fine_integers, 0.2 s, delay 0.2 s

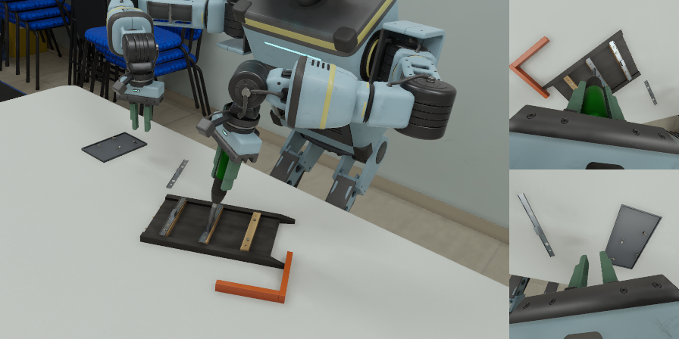R 427 -273 848, 0 0 -100, 47 -88 0, 22. L 561 127 921, 9 -18 -98, -33 -93 14, 31. Base. Camera 1243 707 1461, -70 -51 -50, -63 77 8
42746,-27317,84845,30438,7682,-49,2202,56148,12722,92076,29361,-4912,1799,3117,0,0,0

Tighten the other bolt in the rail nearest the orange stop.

42765,-27309,84836,30435,7673,-48,2202,56130,12711,91890,29414,-4933,1710,0,0,2,0
